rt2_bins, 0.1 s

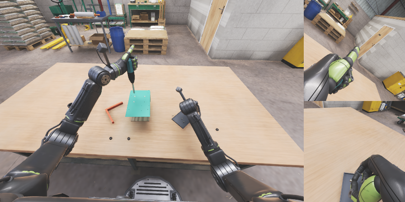R 550 -202 820, 35 19 -92, 46 -89 -1, 0, tips 18 38 105, 19 52 107, 7 44 67, -10 42 60, -22 40 54. L 615 68 1116, 30 -94 -12, -95 -31 2, 0, tips 65 -96 80, 23 -35 66, 5 -34 70, -11 -34 72, -28 -40 76. Base. Head 2 47. Camera 103 3 1368, 68 2 -73, 3 -100 0

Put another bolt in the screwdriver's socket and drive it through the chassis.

0 126 131 132 130 125 142 255 128 128 128 128 128 128 128 128 128 128 128 128 128 128 128 128 128 128 128 128 128 255 128 128 128 128 128 128 128 128 128 128 128 128 128 128 128 128 128 128 128 128
